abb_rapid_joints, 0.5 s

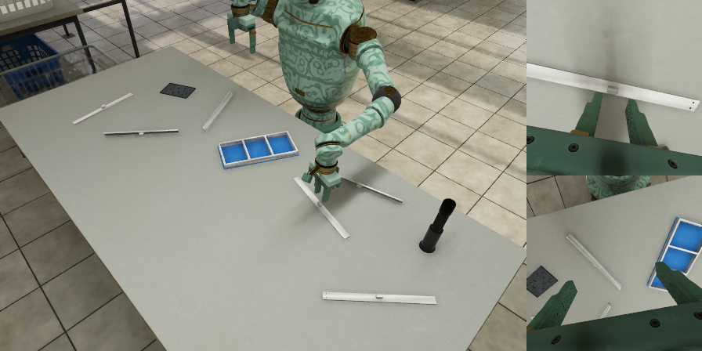R joints 135 34 -90 115 -97 116 -136, 395 -111 323, 0 0 -100, 0 100 0, 110. L joints 86 56 -77 63 115 -103 23, 576 483 57, -1 0 -100, -26 -97 1, 34. Torso joints 230. Base. Camera 1288 967 965, -49 -53 -70, -73 69 -1
T_ROB_R: MoveAbsJ [135.1,33.8,-90.3,114.9,-96.9,116.1,-136.4], vmax, fine, tool0;
T_ROB_R: g_MoveTo 110.0;
T_ROB_L: MoveAbsJ [85.7,56.4,-76.7,63.4,114.5,-102.8,23.2], vmax, fine, tool0;
T_ROB_L: g_MoveTo 33.6;
Set_torso [230.0];
Set_base [0.0,0.0,0.0];

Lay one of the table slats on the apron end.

T_ROB_R: MoveAbsJ [135.1,33.8,-90.3,114.9,-96.9,116.1,-136.5], vmax, fine, tool0;
T_ROB_L: MoveAbsJ [83.2,54.7,-76.2,60.1,111.7,-98.6,19.6], vmax, fine, tool0;
